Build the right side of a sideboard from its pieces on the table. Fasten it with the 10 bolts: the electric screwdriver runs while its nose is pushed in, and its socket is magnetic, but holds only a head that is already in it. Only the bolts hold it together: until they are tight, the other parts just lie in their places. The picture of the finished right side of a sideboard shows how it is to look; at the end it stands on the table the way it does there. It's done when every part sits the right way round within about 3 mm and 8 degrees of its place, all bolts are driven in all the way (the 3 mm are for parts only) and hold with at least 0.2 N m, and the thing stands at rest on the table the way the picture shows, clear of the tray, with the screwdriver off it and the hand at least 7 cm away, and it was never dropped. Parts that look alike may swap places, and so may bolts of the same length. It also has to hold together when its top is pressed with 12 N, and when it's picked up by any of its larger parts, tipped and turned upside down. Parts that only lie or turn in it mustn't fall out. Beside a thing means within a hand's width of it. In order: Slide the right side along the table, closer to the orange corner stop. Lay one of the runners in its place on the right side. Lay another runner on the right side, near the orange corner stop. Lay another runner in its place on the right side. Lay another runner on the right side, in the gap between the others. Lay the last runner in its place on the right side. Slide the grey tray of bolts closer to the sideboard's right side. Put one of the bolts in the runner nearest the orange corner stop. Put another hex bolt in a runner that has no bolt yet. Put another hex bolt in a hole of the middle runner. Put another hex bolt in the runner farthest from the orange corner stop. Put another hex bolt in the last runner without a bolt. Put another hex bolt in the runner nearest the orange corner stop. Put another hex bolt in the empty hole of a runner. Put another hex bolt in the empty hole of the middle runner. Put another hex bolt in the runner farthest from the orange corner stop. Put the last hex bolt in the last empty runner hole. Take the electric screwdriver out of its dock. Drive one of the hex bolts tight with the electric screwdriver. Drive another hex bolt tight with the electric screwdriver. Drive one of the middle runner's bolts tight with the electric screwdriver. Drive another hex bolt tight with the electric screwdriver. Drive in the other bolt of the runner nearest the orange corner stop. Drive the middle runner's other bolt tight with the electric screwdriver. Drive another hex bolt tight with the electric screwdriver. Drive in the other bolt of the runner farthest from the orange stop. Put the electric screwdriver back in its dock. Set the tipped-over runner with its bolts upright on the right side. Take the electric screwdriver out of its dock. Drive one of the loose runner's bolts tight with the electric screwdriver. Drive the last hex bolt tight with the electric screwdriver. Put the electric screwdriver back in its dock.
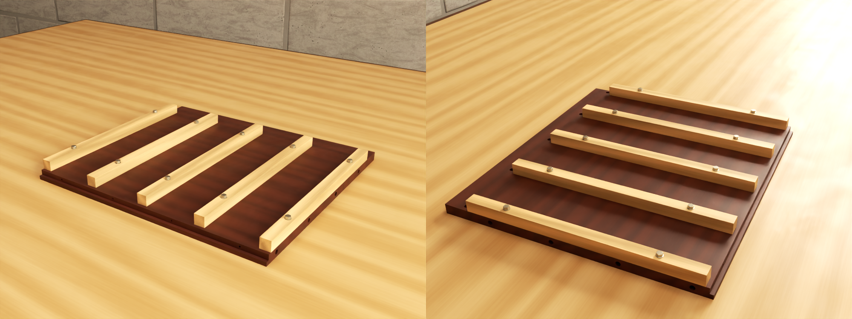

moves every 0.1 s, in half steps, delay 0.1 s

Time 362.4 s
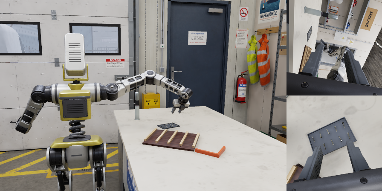C511 R560610661476575562595505531045e513545657 L362588692598500522500400500040e300624618

R494558549507470498500
R494560542507476498493
R497554529506484499500
R499544517503492500500
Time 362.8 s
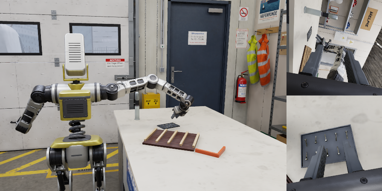C511 R559623672462571559585501553032e516552654 L362588692598500522500400500040e300624618

R499532507501496498500
R502520501
R501510498
hold
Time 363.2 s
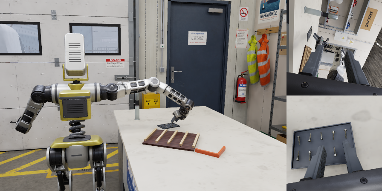C511 R559631674460571558582500557032e518557651 L362588692598500522500400500040e300624618

hold
hold
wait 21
R500504500500500500483
R498512499
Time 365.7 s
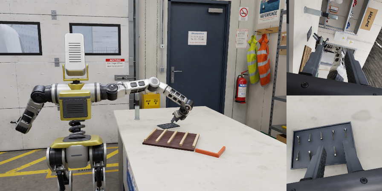C511 R559631674460571558583500556032e518557651 L362588692598500522500400500040e300624618

R497520497
R497526497
R497526497
R498522499
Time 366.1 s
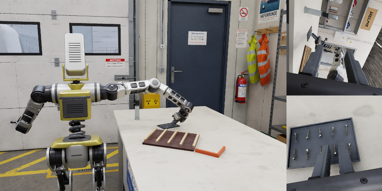C511 R558636674460571558583500556015e519558650 L362588692598500522500400500040e300624618

R500518500
R500510500
R501506498
hold
